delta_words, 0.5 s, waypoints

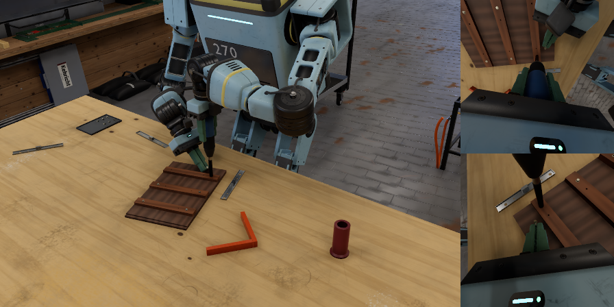R -110 811 1332, 51 70 -50, -70 0 -71, 2. L -87 670 1286, 0 100 0, 63 0 78, 35. Base. Camera 836, -2 50 87, 100 3 0

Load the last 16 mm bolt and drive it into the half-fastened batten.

R down 4 away 1 tipaway 1 close 2 L up 9 close 35
